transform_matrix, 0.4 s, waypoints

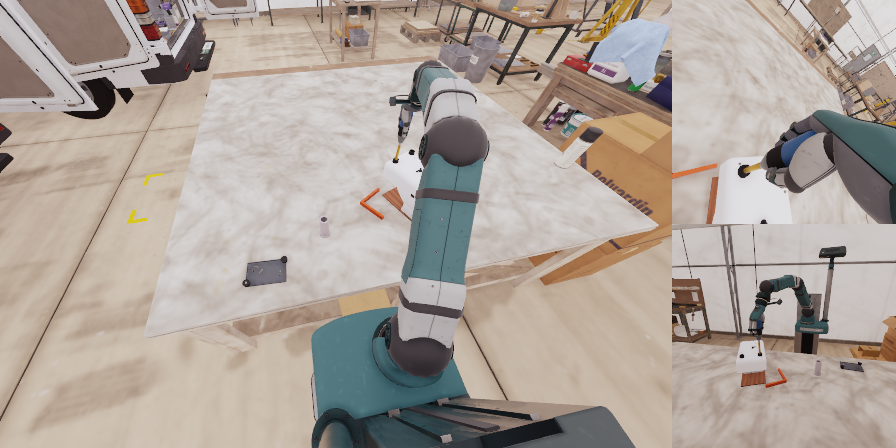R 723 -213 326, -9 -2 -100, 96 -26 -8, 28, tips 16 26 124, 24 70 125, 7 69 125. Base. Camera 13 161 788, 59 -10 -80, -17 -99 0
matrix: 0.256 0.963 -0.089 0.723 0.966 -0.259 -0.022 -0.213 -0.044 -0.081 -0.996 0.326; gripper: 0.028; thumb: 0.016 0.026 0.124; index: 0.024 0.070 0.125; middle: 0.007 0.069 0.125
base: 0.000 0.000 0.000

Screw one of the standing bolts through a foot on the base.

matrix: 0.255 0.963 -0.089 0.726 0.966 -0.258 -0.021 -0.213 -0.043 -0.080 -0.996 0.326; gripper: 0.013; thumb: 0.018 0.054 0.114; index: 0.022 0.057 0.122; middle: 0.006 0.055 0.120
